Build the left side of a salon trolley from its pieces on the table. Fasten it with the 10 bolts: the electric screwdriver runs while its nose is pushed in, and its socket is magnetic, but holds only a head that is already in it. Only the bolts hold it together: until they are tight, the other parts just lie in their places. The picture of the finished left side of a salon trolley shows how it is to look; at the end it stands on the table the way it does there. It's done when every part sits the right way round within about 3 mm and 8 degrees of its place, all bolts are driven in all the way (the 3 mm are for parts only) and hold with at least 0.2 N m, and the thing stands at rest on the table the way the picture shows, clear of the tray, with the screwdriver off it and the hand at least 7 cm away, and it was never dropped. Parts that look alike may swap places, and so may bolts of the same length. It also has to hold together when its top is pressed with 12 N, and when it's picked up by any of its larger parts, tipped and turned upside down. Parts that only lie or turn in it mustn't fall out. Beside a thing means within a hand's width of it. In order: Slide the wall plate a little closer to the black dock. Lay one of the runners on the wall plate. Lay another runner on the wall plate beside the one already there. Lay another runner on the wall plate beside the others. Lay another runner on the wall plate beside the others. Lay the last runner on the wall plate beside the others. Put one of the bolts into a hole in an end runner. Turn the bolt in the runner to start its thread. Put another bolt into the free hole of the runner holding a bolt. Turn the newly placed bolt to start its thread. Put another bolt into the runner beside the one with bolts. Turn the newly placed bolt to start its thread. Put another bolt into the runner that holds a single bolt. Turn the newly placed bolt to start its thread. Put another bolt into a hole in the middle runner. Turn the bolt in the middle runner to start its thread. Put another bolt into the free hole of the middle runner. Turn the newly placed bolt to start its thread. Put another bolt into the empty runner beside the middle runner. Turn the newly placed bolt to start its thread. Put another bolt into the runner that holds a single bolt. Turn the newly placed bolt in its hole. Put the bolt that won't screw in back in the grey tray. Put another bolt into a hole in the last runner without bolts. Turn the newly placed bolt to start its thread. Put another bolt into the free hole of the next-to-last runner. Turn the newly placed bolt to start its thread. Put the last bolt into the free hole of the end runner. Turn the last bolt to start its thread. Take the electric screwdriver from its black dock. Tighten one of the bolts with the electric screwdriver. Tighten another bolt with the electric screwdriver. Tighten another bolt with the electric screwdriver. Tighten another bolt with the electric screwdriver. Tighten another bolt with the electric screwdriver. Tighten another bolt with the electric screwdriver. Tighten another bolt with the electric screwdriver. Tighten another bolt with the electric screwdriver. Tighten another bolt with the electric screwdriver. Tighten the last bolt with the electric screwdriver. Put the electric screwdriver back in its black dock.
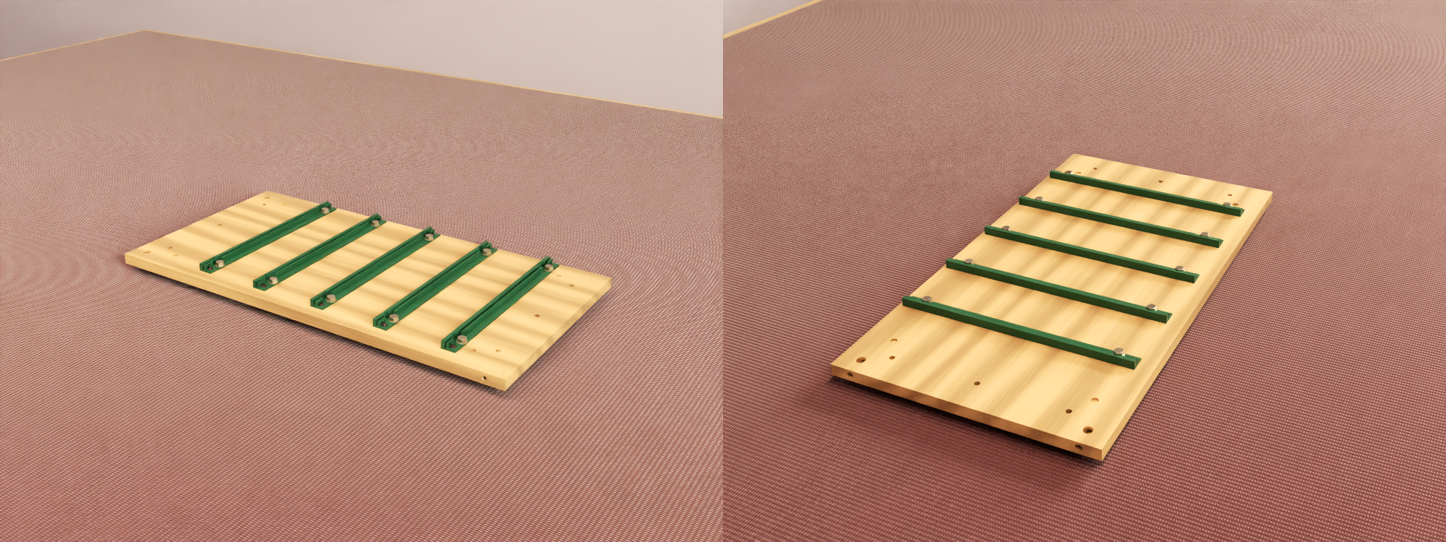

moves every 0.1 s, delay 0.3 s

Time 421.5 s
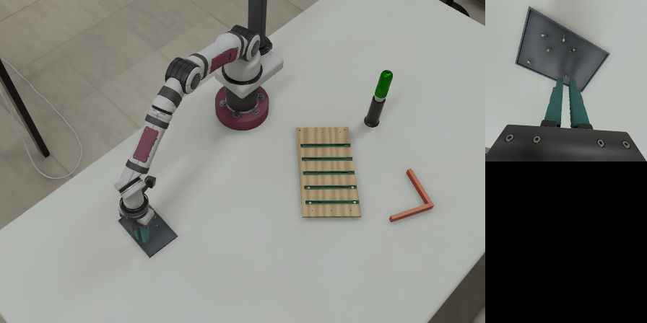C557 R435830405497600493590500456010

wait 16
R500501500
R501504503
R503506506500501500500
R504507508
R504507507500501500500
R502507504
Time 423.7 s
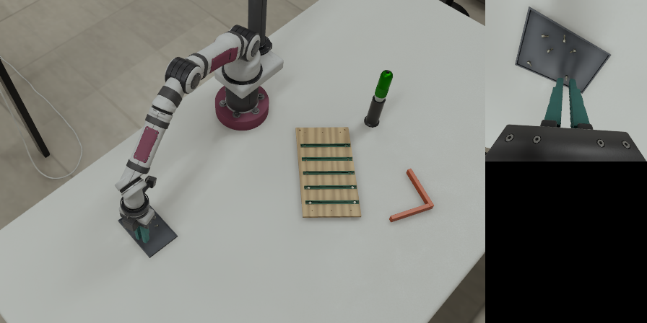C557 R436832406496600493590500455010

R501506501
R500505500
R500503500
hold
R500501500500500500490
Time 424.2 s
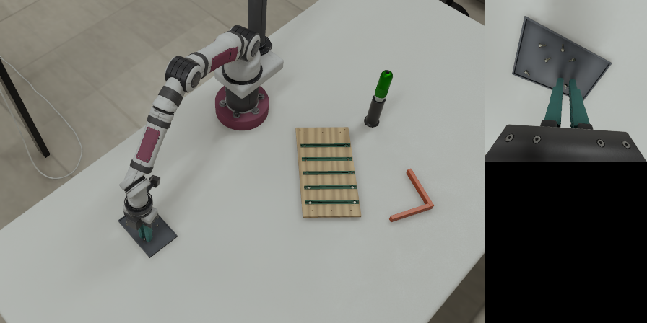C557 R437835408496600493589500455010

hold
hold
hold
hold
hold
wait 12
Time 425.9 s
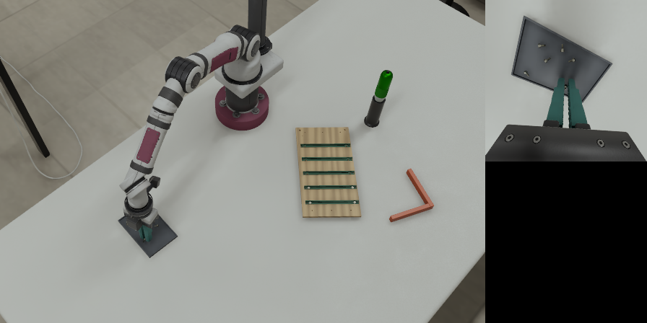C557 R437835408496600493589500455006

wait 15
R500499500
R501496500
R505488500501496500500
R510480501503491499500
R520478504506483498500
R530481506509475497500
R538488508512468497500
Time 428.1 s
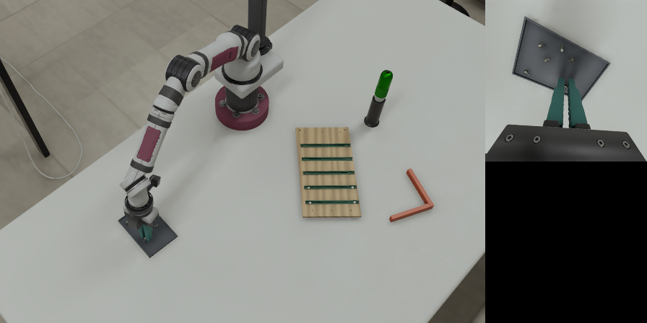C557 R438832408497600494591501458006

R542495509514464498500
R544499511514462500500
R545500513514461502500
R544500514513461504500
R543500515513462505500
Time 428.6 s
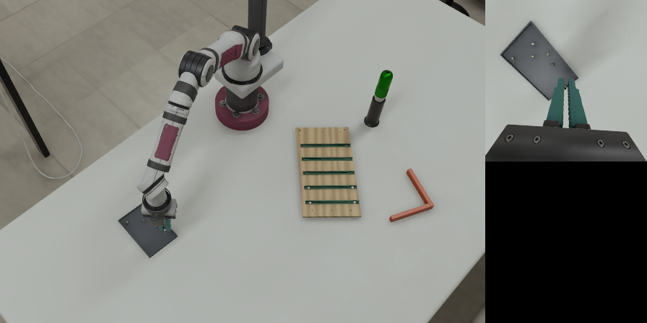C557 R455825411498599511600501509006

R543500516512462507500
R543500517511462509500
R543499518509462510500
R542499519508463511500
R542500520506462512500
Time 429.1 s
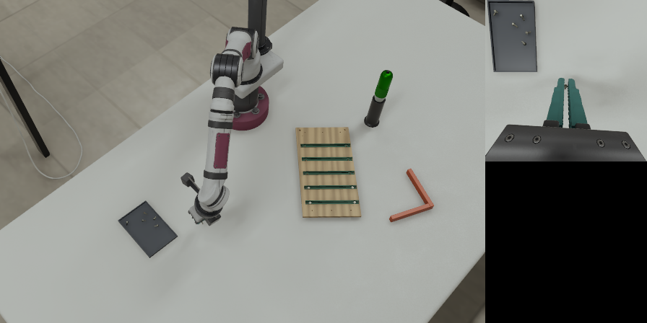C557 R478825418474594524570501571006

R541500520504462512500
R540500521502463513500
R540500522501463513500
R539500523499462513500
R539501524497462512500
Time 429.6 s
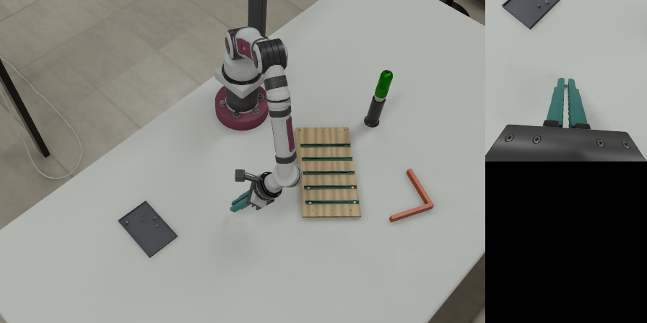C557 R500824428443582504508501600006

R538501524495463511500
R538501524494463510500
R538501523493463510500
R538502523491462509500
R538502522489462507500
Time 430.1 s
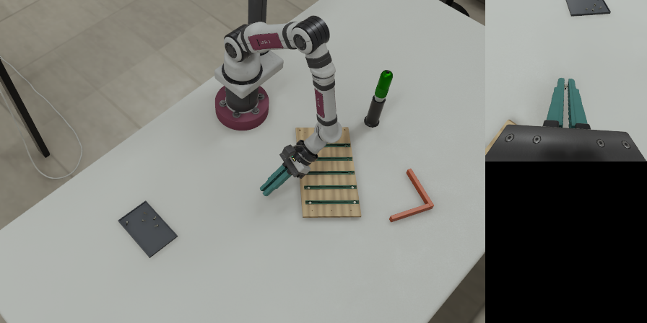C557 R521824440438566457443500582006

R539501521489463505500
R536501519490466503500
R532502518490469502500
R523505513492477501500
R515507507495486500500
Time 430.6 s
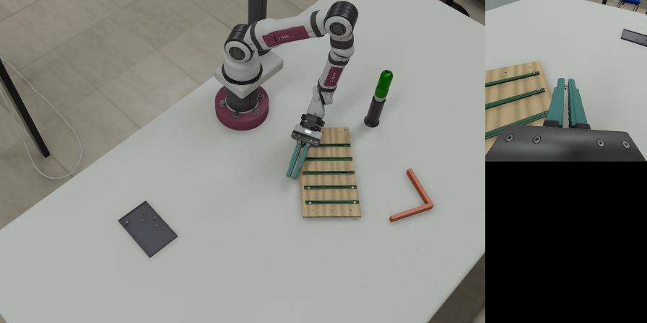C557 R541824452475546415404499528006

R507506503498493499500
R503504501
R500502500500499500500
hold
hold
